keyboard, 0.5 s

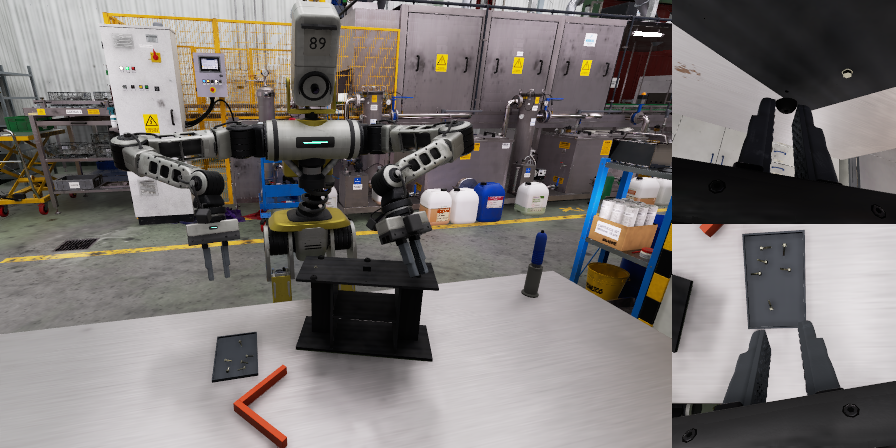R -266 386 730, 14 94 -32, -92 0 -40, 24. L 180 349 684, 29 82 -49, 87 -1 50, 16. Base. Camera 570, 0 34 94, 100 -1 0

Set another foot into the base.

L> d4 f14 s8 x4
